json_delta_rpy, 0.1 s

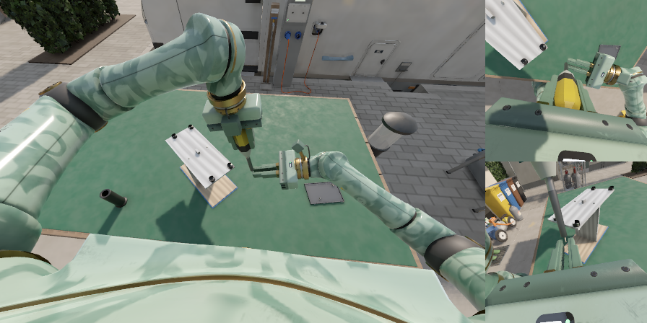R 371 -15 224, 0 94 -33, 100 0 1, 10. L 370 29 362, 1 -21 -98, 1 -98 21, 33. Base. Head 5 57. Camera 113 7 676, 54 5 -84, 9 -100 0

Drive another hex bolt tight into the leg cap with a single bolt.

{"right": {"position": {"x": -0.4, "y": -7.8, "z": -0.3}, "rotation": {"roll": -0.7, "pitch": 1.5, "yaw": -0.5}}, "left": {"position": {"x": 4.3, "y": 5.2, "z": 3.3}, "rotation": {"roll": 1.1, "pitch": 0.2, "yaw": 0.0}, "grip": 0.00}}
